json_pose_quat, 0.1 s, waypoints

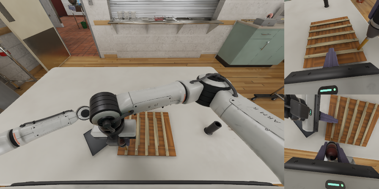R 268 84 154, 0 0 -100, 1 -100 0, 37. L 378 80 34, 0 -72 -70, -100 1 -1, 0. Base. Head 0 48. Camera 148 0 594, 67 0 -74, 0 -100 0
{"right": {"position": [0.268, 0.084, 0.154], "rotation": [0.000, -1.000, -0.003, 0.000], "gripper": 0.037}, "left": {"position": [0.378, 0.080, 0.034], "rotation": [0.273, 0.646, -0.657, 0.277], "gripper": 0.000}, "base": [0.000, 0.000, 0.000], "head": [-0.001, 0.838]}

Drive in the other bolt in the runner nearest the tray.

{"right": {"position": [0.269, 0.083, 0.145], "rotation": [-0.001, -1.000, -0.003, 0.000], "gripper": 0.000}, "left": {"position": [0.376, 0.082, 0.027], "rotation": [0.268, 0.650, -0.660, 0.264]}, "head": [-0.013, 0.837]}
